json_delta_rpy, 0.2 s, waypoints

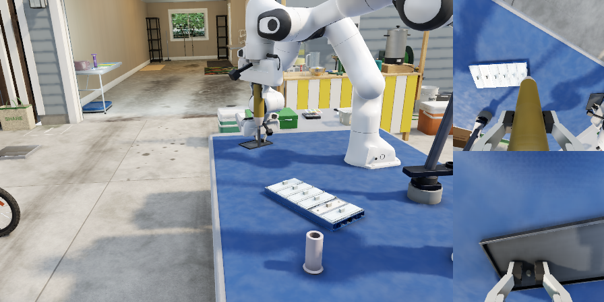R 448 -678 776, 0 1 -100, 95 31 0, 15. L 540 -103 1118, 1 0 -100, 44 -90 1, 35. Camera 710 1047 1322, -5 -94 -33, -100 6 -3

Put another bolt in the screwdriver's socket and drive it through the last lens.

{"right": {"position": {"x": 0.0, "y": 0.5, "z": 3.0}, "rotation": {"roll": 0.0, "pitch": -0.1, "yaw": 0.0}, "grip": 0.25}, "left": {"position": {"x": 0.0, "y": 0.0, "z": 1.2}, "rotation": {"roll": 0.0, "pitch": -0.1, "yaw": 0.0}, "grip": 0.31}}
